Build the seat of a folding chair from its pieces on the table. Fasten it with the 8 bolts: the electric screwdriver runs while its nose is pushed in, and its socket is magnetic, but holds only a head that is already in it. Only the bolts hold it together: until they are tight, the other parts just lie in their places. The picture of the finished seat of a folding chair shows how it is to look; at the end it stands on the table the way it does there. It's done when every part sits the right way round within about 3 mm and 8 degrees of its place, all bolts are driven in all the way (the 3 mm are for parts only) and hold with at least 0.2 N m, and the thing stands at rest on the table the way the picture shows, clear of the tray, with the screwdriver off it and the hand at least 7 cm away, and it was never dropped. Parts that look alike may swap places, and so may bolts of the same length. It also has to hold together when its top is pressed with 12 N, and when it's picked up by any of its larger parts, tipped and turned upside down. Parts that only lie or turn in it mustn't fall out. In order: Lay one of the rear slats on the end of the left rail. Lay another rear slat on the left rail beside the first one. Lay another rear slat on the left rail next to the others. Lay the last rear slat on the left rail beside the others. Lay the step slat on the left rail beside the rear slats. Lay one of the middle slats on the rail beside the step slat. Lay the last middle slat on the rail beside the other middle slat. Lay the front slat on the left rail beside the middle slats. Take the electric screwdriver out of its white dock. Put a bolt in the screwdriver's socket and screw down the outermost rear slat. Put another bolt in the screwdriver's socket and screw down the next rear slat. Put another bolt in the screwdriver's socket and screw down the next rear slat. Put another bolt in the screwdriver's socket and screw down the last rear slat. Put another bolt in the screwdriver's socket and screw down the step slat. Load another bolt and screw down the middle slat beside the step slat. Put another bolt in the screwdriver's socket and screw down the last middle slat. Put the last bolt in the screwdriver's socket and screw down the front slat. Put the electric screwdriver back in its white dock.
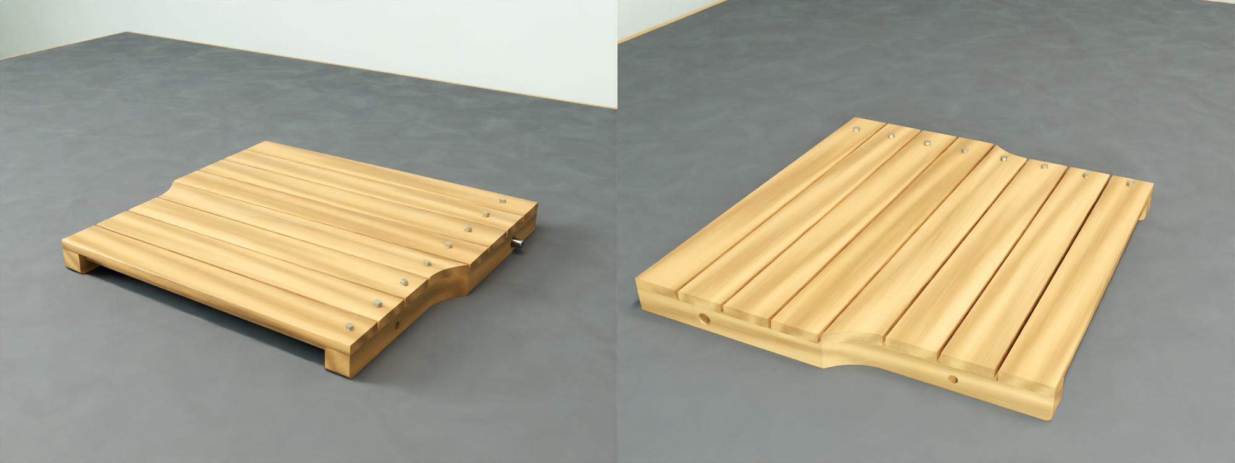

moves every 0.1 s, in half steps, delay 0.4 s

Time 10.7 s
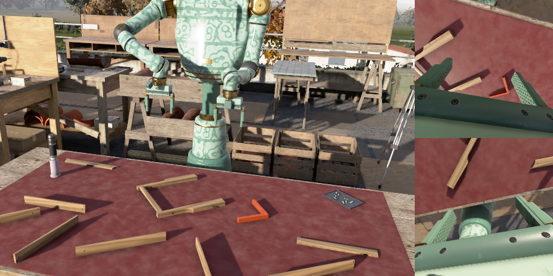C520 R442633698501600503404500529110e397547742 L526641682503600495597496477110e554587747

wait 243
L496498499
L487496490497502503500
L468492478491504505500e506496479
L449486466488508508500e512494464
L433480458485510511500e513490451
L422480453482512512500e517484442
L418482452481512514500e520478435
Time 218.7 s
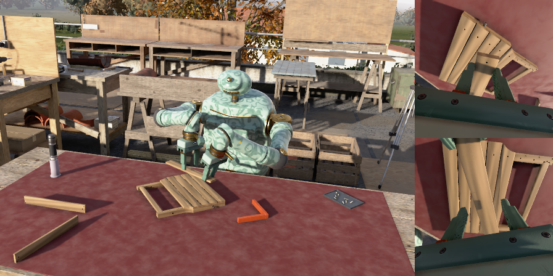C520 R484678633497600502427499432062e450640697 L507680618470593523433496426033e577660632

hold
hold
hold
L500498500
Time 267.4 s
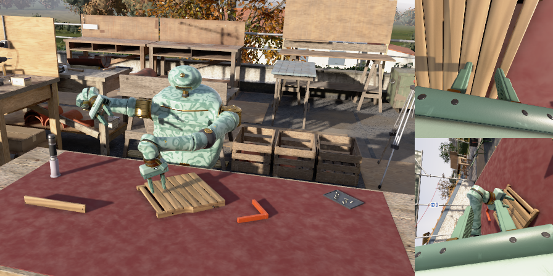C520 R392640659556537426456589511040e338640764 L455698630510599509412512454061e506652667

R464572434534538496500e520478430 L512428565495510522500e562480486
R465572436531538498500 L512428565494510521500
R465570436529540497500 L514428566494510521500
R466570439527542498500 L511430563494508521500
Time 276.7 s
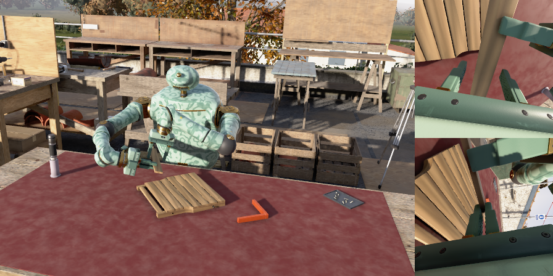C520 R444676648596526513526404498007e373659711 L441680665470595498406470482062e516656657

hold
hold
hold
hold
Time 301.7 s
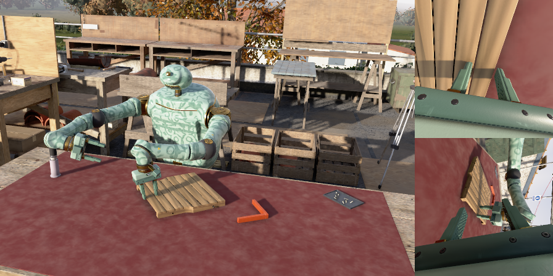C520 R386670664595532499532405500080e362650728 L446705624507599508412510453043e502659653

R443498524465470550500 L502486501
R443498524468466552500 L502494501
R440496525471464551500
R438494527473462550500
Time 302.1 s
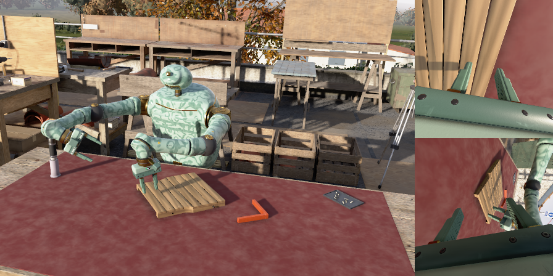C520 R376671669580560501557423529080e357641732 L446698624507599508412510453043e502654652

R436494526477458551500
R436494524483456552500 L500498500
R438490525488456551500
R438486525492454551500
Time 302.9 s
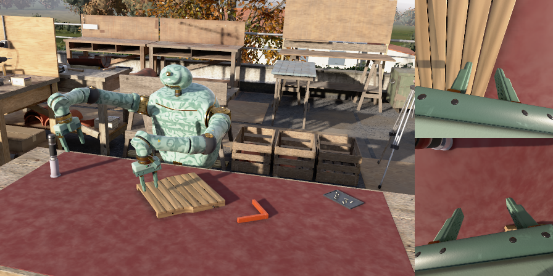C520 R349672681519598503555487583080e351622747 L447697624507599508412510453043e502654652

R453500515506472533500
R465506512504482523500
R476508505502490512500
R488506502500496504500
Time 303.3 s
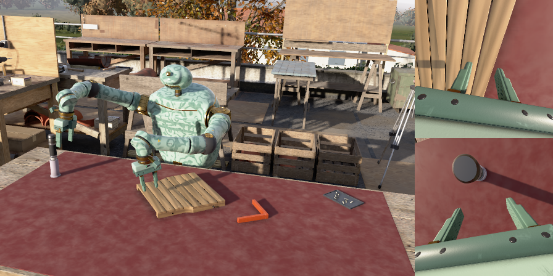C520 R333670685481598503525502597080e350617753 L447697624507599508412510453043e502654652

R497504503
R499500502
hold
hold
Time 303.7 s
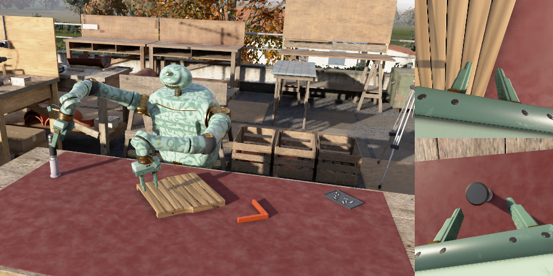C520 R325671687467594502512502599080e349617755 L446697624507599508412510453043e502654652

hold
hold
hold
hold
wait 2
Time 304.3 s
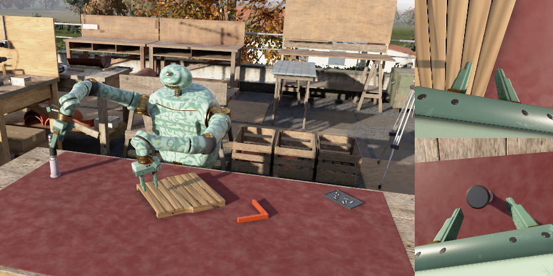C520 R325672687467594502512502599080e348617755 L447697624507599508412510453043e502654652

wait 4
R499500502
R495506502
R488514502
R483520504
R483524504
R481524503
R482522501
R484516502
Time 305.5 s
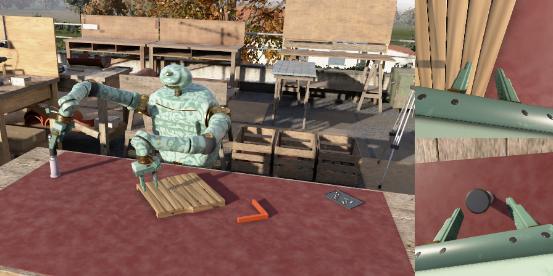C520 R323675687467594502512502599080e348619755 L447697624507599508412510453043e502654652

R490510503
R497504501
hold
hold
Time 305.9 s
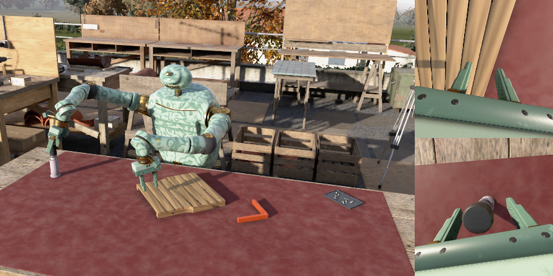C520 R319680688467594502512502599080e346622755 L447697624507599508412510453043e502654652

R501498503500500500460
R501498503500500500460
R500498500500500500460
R500498500500500500460
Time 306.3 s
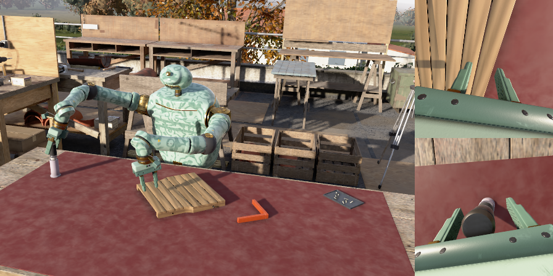C520 R318680688467594502512502599080e346623755 L447697624507599508412510453043e502654652

hold
hold
hold
hold
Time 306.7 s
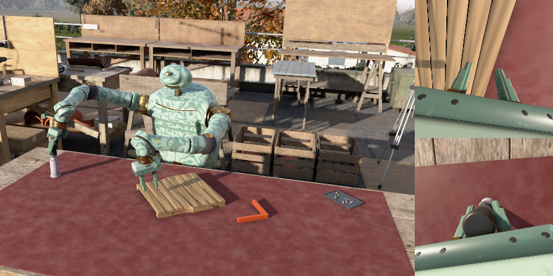C520 R318680688467594502512502599032e346623755 L447697624507599508412510453043e502654652

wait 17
R501498503
R501490503 L499496502
R501478503 L499492502
R502458501 L501490503
R503444499 L502492501
R503432499 L502494501
R504424501
R509424506 L502498501
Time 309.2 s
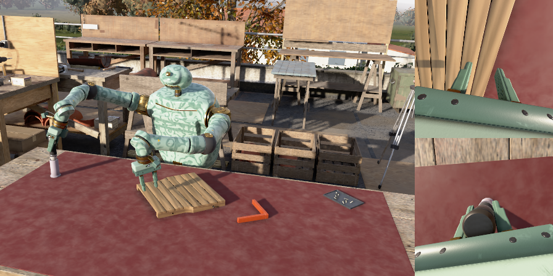C520 R318678688467594502512502599032e347620755 L446696624507599508412510453043e502653652

R515430510
R529446518
R546460530
R565472541
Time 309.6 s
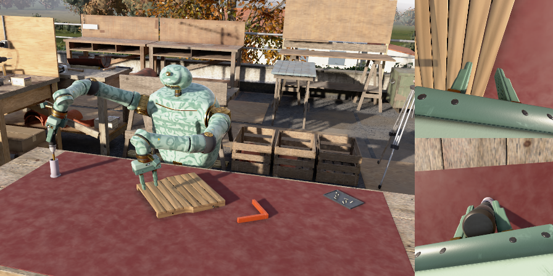C520 R319663688467594502512502599032e350613755 L446695624507599508412510453043e502652652

R581482550e489488549
R589488558
R586492559501500498500
R576494552
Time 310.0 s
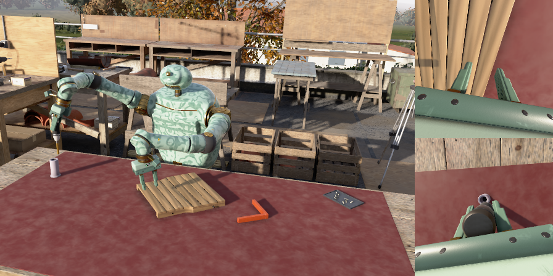C520 R328652694466594502512502599032e351607762 L446696624507599508412510453043e502652652

R564494543e492506520
R548496530
R531498519
hold
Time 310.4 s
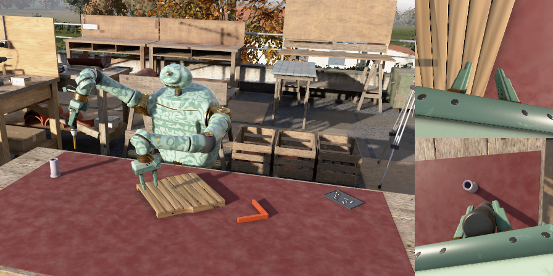C520 R346651706466594501511503599032e349605771 L446695624507599508412510453043e502652653

R505498504
hold
hold
B500500501
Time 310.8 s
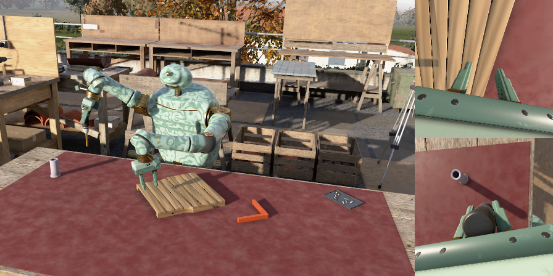C520 R353650710467594502512502599032e348606773 L446695624507599508412510453043e502652653

B500504508
B501510520
R507494499 B501517534
B500524547
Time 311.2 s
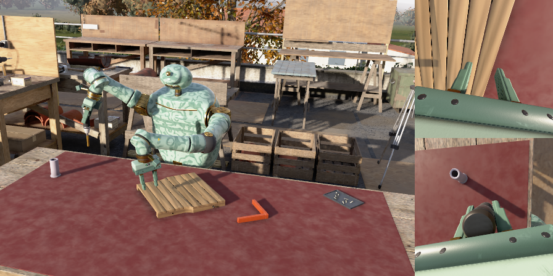C520 R353650710467594502512502599032e348606773 L447695624507599508412510453043e502652653

B500529557
B501532565
B501535570
B500536572
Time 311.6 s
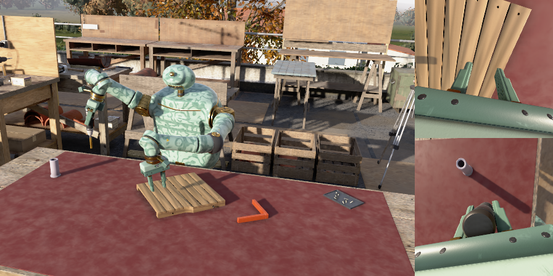C520 R364651697467595499504502600032e357606756 L464696619507599508416510446043e522652652

B500535570
B500533566
B500529559
B501524548
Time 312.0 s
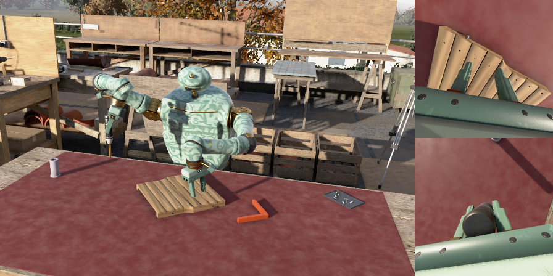C520 R403651665468594492481502598032e379606724 L518696611504599510430510429043e562652656

B501518535
B501511522
hold
hold
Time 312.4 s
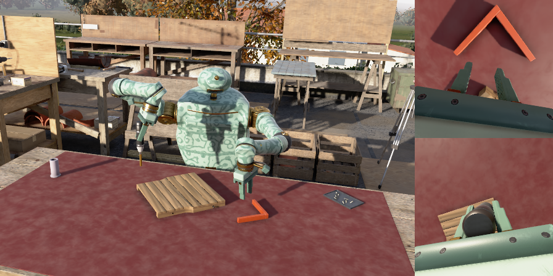C520 R434650649470594487465502594032e403606701 L556696614502599510443510418043e596652666

hold
hold
hold
hold
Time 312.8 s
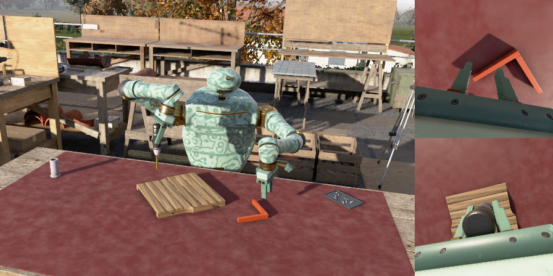C520 R445650644471594485460502592032e409606696 L569696616502599510448510415043e603652669

hold
hold
hold
hold
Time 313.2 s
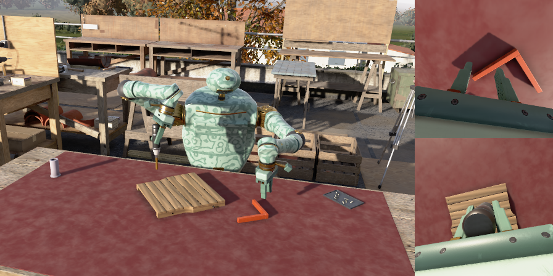C520 R445650644471594485460502592032e409606696 L569696616502599510448510415043e602652669

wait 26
L501498503500498500467
L509498504498490499500
L519500506496480499500
L532500511497466497500
L546502514495452496500
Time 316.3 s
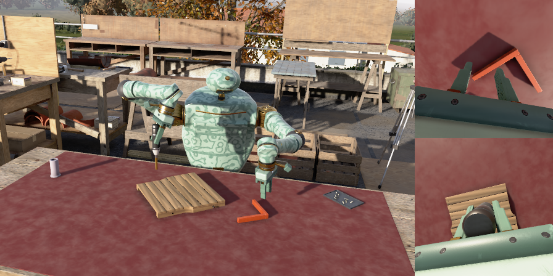C520 R445650644471594485460502592032e409606696 L568696616502599510448510415043e602652669

L558502517493440495500
L565504520493432495500
L567504521495430496500
L568504519495428496500
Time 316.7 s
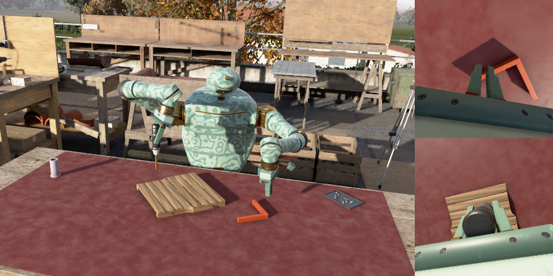C520 R445650644471594485460502592032e409606696 L574696618502600508466509406009e610651671

L568506519493428495500
L567506521494428493500
L567504521495428496500
L568502519495428496500
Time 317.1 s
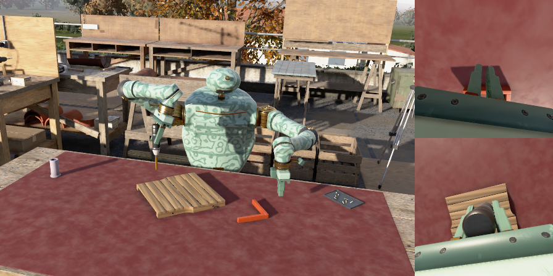C520 R445650644471594485460502592032e409606696 L587697623502600505517504402009e623649678

L570502520495428496500
L569502521495430496500
L567500521494430498500
L566500523494428498500
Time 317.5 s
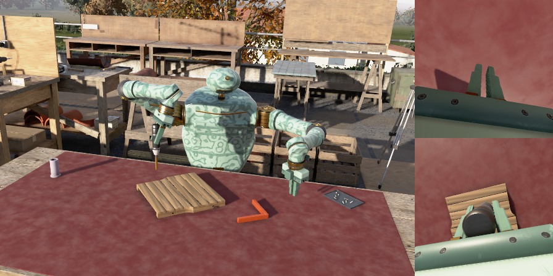C520 R445650644471594485460502592032e409606696 L601699628505600502567498426009e633647687

L566500523496428499500
L567502521496428499500
L568502519496428499500
L568502519497428497500
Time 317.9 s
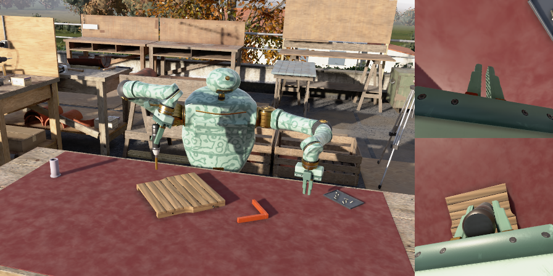C520 R445650644471594485460502592032e409606696 L615699632506600501596494472009e642645696

L567504521497430497500
L565504522496430499500
L567502521496428500500
L568500519496428499500
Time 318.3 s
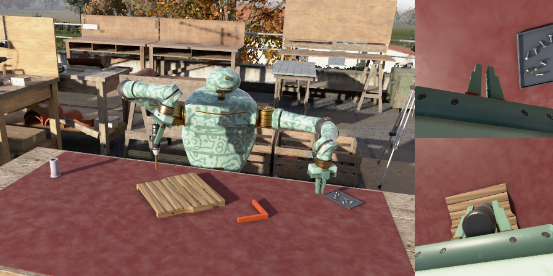C520 R445650644471594485460502592032e409606696 L631700636507600502594492534009e647645704

L567502521496428499500
L565506522496430499500
L558510521497436501500
L549516518497446501500
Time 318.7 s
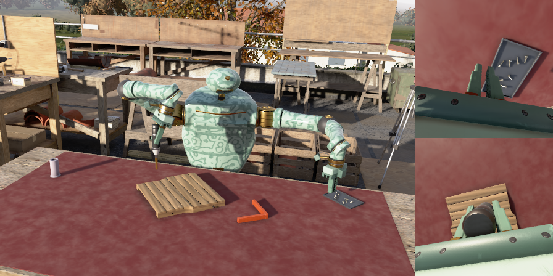C520 R445650644471594485460502592032e409606696 L643701639506600503567493574009e651645710

L538522513498460499500
L525524508498474499500
L513520505498488499500
L506514502
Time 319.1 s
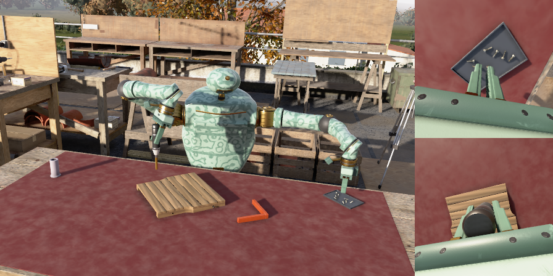C520 R445650644471594485460502592032e409606696 L657703642504600504523495597009e653646715

L500506500500500500500
hold
L499498502
hold
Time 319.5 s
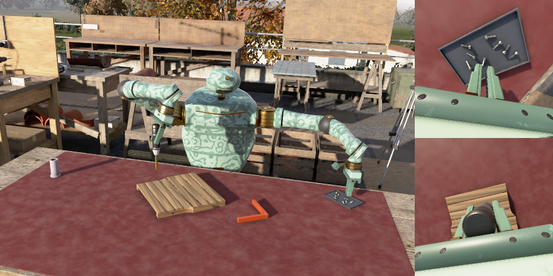C520 R445650644471594485460502592032e409606696 L662708643504600504506496600009e653647716

hold
hold
hold
hold
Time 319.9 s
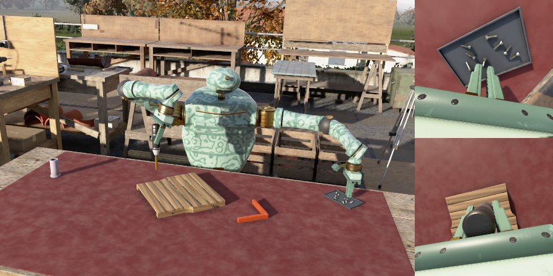C520 R445650644471594485460502592032e409606696 L662709643504600504506496600009e653647716

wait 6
L500502500
L500506500
L500512500
L500514500
L500514500
L500510500
L499504502
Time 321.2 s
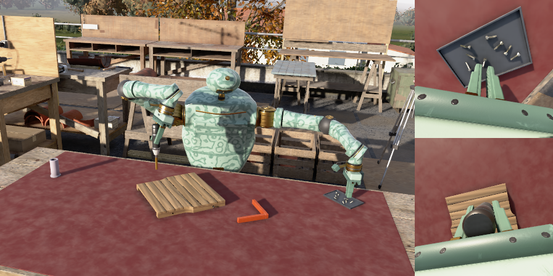C520 R445650644471594485460502592032e409606696 L661710643504600504506496600009e653647716

L499500502
hold
hold
hold
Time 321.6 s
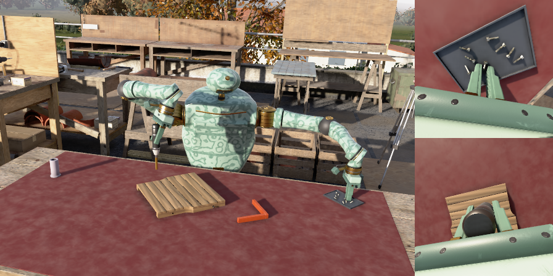C520 R445650644471594485460502592032e409606696 L661713643504600504506496600009e653648715

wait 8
L501500503500500500497
hold
hold
L500500500
L500500500
L500502500
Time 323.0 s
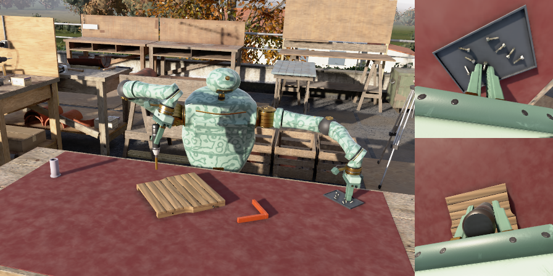C520 R445650644471594485460502592032e409606696 L662713643504600504506496600003e653648716

L500504500
hold
hold
hold
L500504500500500500495
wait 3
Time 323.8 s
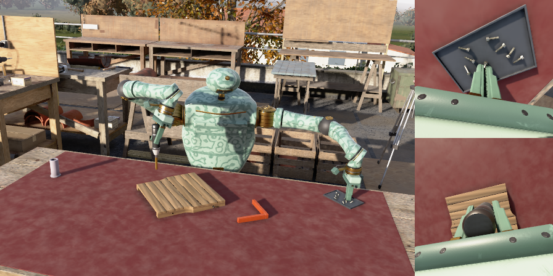C520 R445650644471594485460502592032e409606696 L662713643504600504506496600003e653648715

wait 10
R506498500501504498500 L500498500
R515500500500510494500 L499490502
R531500498502518490500 L493476501499500502500
R546500497504528484500 L482464501499498504500
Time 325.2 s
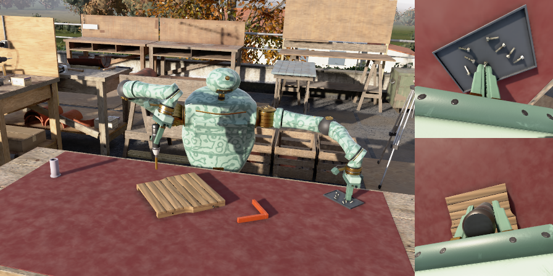C520 R445650644471594485461502592032e409606696 L662713643504600504506496600001e653648715

R561502494504536480500 L466464499499498508500
R572504492505544476500 L445468497499496513500
R576504494507546477500 L424474497500494517500
R576504494511548478500 L405480496497494523500
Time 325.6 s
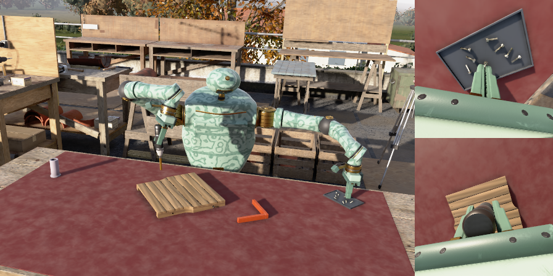C520 R452651644476597491474503596032e412607692 L660708643503600503505496600001e653647716

R576504494513548479500 L396484495497494524500e500492500
R576504494513548479500 L395486494497492524500
R576502494516548481500 L395486494497492524500
R578500495518550483500 L396488495497494524500
